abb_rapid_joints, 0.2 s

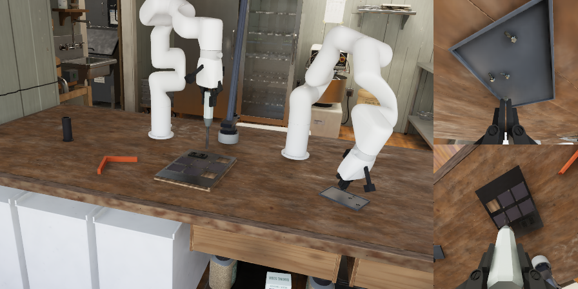R joints 41 -4 5 111 0 72 79, 380 3 291, 1 1 -100, -55 -84 -1, 34. L joints 108 -25 -138 124 -16 63 17, 387 523 46, -33 -24 -91, 58 -81 0, 2. Camera 1652 373 604, -91 -24 -35, -27 96 5
T_ROB_R: MoveAbsJ [41.2,-3.9,4.8,111.0,0.2,72.2,79.0], vmax, fine, tool0;
T_ROB_R: g_MoveTo 33.6;
T_ROB_L: MoveAbsJ [107.5,-24.9,-137.5,123.8,-15.7,62.8,16.9], vmax, fine, tool0;
T_ROB_L: g_MoveTo 1.9;

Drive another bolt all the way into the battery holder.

T_ROB_R: MoveAbsJ [41.1,-9.4,5.0,116.5,0.7,72.3,78.8], vmax, fine, tool0;
T_ROB_R: g_MoveTo 0.0;
T_ROB_L: MoveAbsJ [107.5,-21.6,-133.6,123.1,-14.0,66.7,15.2], vmax, fine, tool0;
T_ROB_L: g_MoveTo 0.0;
